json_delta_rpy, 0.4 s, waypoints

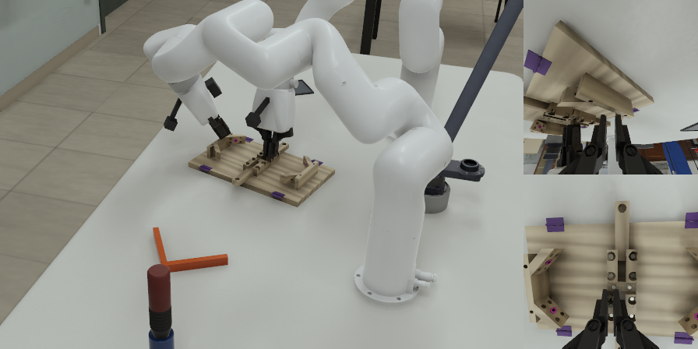R 381 -37 63, 0 22 -98, 94 -32 -7, 6. L 518 -65 81, -49 -25 -84, 45 -89 0, 11. Camera 65 1464 896, 19 -84 -51, -97 -24 4

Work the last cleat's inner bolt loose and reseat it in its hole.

{"right": {"position": {"x": 0.0, "y": 0.3, "z": -0.1}, "rotation": {"roll": 0.1, "pitch": 0.0, "yaw": 0.0}, "grip": 0.00}, "left": {"position": {"x": 0.0, "y": 0.1, "z": 0.0}}}
